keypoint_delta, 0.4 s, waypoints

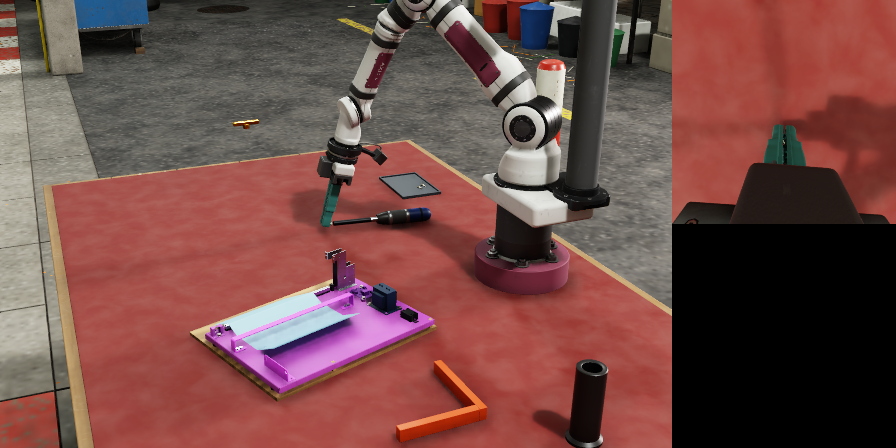R -31 670 1633, -25 97 3, -22 -9 97, 2. Camera 1456, -1 38 92, 100 2 0

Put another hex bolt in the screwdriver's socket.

R501499500499499504501500495
